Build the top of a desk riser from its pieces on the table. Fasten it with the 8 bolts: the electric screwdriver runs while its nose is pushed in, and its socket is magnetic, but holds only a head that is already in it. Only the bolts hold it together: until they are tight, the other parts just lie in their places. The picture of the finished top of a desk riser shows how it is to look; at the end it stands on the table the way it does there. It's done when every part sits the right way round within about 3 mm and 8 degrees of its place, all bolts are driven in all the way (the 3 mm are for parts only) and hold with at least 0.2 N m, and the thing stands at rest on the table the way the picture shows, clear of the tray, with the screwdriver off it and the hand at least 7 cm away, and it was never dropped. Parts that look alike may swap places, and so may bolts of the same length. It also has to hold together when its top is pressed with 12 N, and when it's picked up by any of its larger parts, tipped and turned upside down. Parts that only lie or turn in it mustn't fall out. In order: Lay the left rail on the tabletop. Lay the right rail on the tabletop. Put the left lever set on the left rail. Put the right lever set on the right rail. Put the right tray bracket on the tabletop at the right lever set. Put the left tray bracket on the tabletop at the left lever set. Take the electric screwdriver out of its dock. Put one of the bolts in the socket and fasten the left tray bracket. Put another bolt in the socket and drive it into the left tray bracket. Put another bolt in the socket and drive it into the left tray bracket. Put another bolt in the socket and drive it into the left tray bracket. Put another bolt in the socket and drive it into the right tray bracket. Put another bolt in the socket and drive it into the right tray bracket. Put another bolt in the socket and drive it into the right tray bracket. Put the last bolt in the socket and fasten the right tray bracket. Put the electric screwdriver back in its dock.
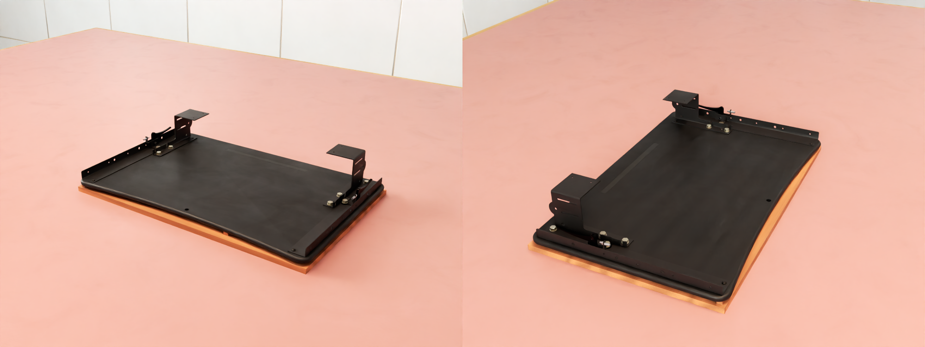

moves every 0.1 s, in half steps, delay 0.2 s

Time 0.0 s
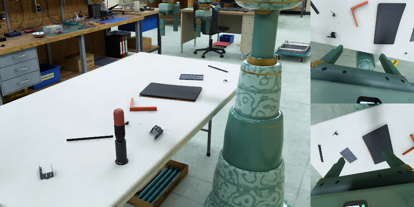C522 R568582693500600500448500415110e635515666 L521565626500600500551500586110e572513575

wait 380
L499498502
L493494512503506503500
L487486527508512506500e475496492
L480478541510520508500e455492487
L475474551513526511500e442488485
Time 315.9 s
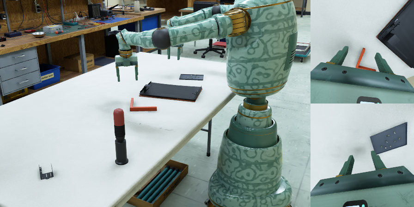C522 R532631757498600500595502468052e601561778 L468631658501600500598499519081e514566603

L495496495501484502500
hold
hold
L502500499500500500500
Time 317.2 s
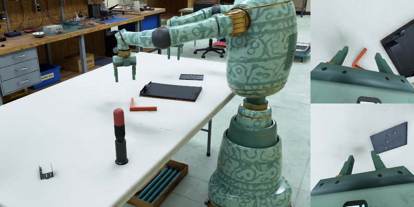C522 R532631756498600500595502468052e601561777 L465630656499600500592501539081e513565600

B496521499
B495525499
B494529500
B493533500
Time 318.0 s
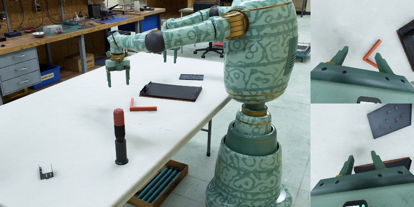C522 R525631736498600500595502468052e594561757 L458630636499600501592501538081e506565580

B490548499
B490551499
B490553499
B489555499
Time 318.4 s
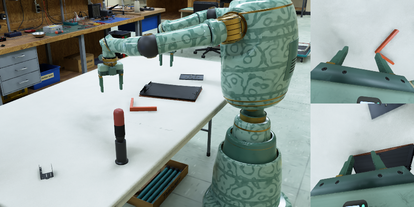C522 R519631720498600500595502468052e588561739 L452630620499600500592501538081e499565562

B489555500
B489556500
B489558499
B489558499
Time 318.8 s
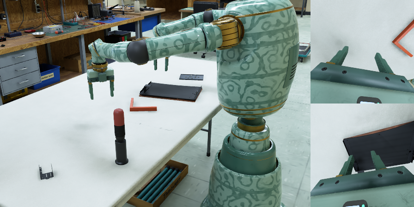C522 R511631698498600500594502467052e580561717 L444630599499600501592501538081e491565540

L500498500 B488560499
B488560499
B488559499
B489558499
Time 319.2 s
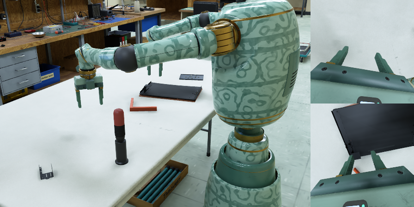C522 R502631672498600500594502467052e571561693 L434630572499600501593501538081e482565517

B489557499
B489556499
B489555500
B490554500
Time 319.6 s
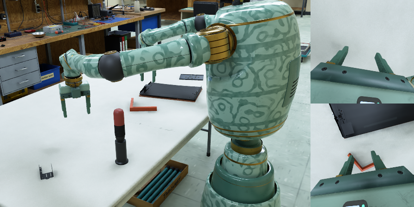C522 R493631648498600500594502467052e563561669 L425630549499600501593501538081e473565493

B490551499
B491549499
B491546500
B491544500
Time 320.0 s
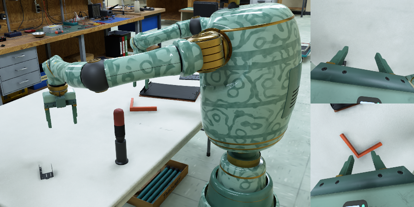C522 R485631626498600501594502467052e555561647 L417630527499600501593501538081e465565471

B492541499
B493538499
B493534500
B494531500
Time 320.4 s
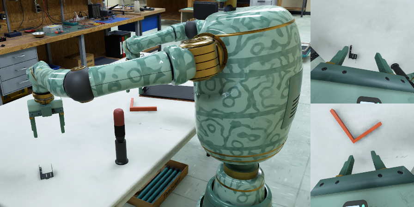C522 R479631608498600501594502467052e548561629 L410630509499600501593501537081e458565453

B495527499
B495524499
B496520500
B497515500
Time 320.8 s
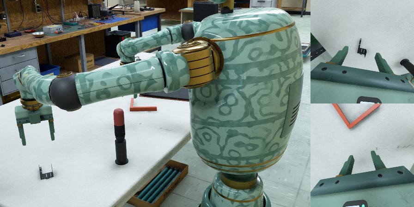C522 R474631595498600501594502466052e543561616 L405630496499600501593501537081e453565441

B498511500
B499508500
hold
hold
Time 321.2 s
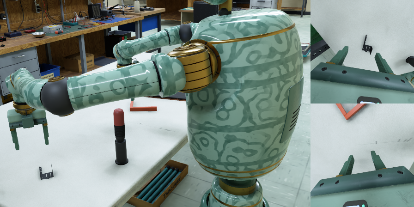C522 R471631589498600501594502466052e541561610 L403630490499600501593501537081e450565434

hold
hold
hold
hold
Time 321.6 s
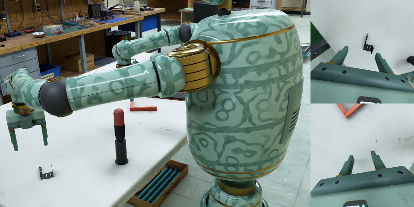C522 R471631588498600500594502466052e541561609 L402630489499600501593501537081e450565433

hold
hold
hold
hold
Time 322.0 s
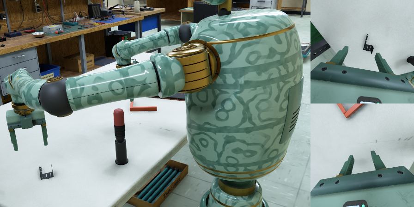C522 R471631588498600500594502466052e541561609 L402630489499600501593501537081e450565433

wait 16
L502506499500500500489
L504516501
L507532504500500500467
L508550506
L508564508500500500477
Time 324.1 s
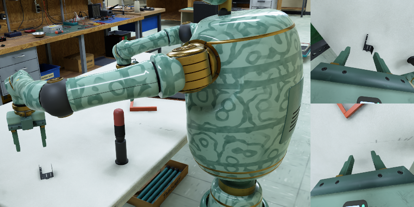C522 R471631588498600500594502466052e541561609 L403632489499600501593501537070e450566433

L508570508
L506564507501500502491
L504554505
L503538503
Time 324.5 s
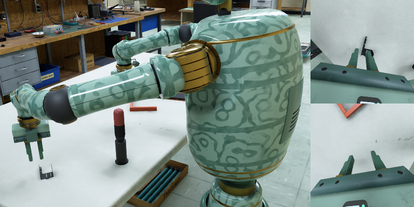C522 R471631588498600500594502466052e541561609 L404645491499600500593500537023e451572436

L502526501
L500518500
L500512500
L501506502
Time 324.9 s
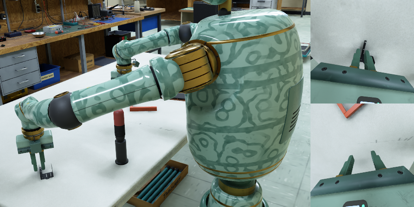C522 R471631588498600500594502466052e541561609 L405654492499600500593501537013e452577439

hold
hold
hold
hold
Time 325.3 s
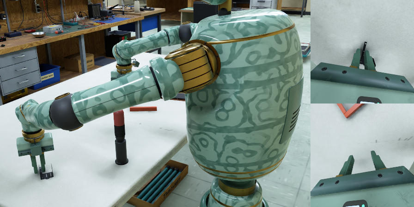C522 R471631588498600500594502466052e541561609 L405656492499600501593501537013e452578440

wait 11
L500500500500498500487
hold
L502498499
hold
hold
hold
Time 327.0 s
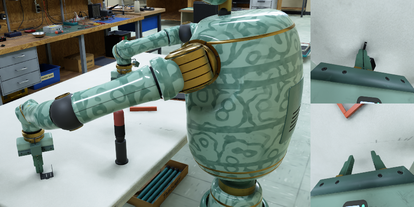C522 R471631588498600500594502466052e541561609 L405656492499600501593501538000e452578440

hold
L500494500
L500486500
L502474499
L501464498
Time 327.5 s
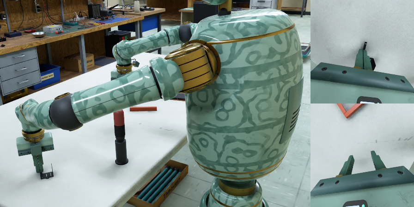C522 R471631588498600500594502466052e541561609 L405655492499600501593501538001e452578440

L502460499
L502462499
L500472500
L500480500
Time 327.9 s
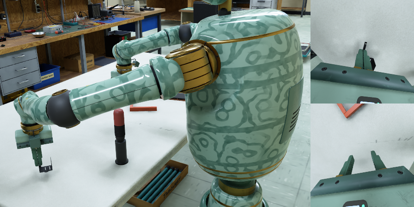C522 R471631588498600500594502466052e541561609 L405649492498600501592501538001e451574437

L502490499
hold
hold
hold
